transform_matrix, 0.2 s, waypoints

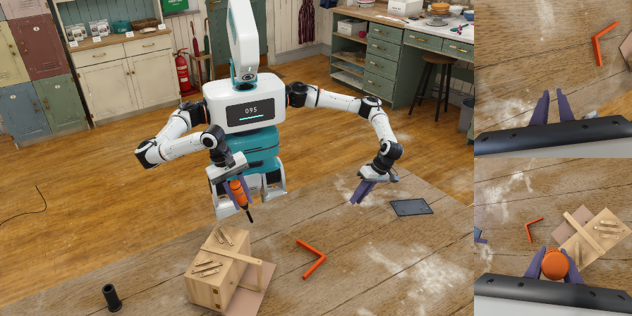R 526 -145 1059, 16 26 -95, 5 -97 -26, 37. L 444 335 868, -14 -38 -91, 17 -92 35, 20. Base. Camera 1455 -338 1854, -82 16 -55, 25 97 -8
right matrix: 0.986 0.055 0.158 0.526 0.012 -0.965 0.261 -0.145 0.167 -0.256 -0.952 1.059; gripper: 0.037
left matrix: 0.975 0.171 -0.143 0.444 0.106 -0.919 -0.379 0.335 -0.196 0.354 -0.914 0.868; gripper: 0.020
base: 0.000 0.000 0.000

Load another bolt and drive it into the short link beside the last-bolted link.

right matrix: 0.968 0.136 0.210 0.532 0.104 -0.982 0.157 -0.192 0.228 -0.131 -0.965 1.068; gripper: 0.000
left matrix: 0.910 0.392 -0.132 0.444 0.328 -0.878 -0.348 0.362 -0.252 0.273 -0.928 0.864; gripper: 0.023
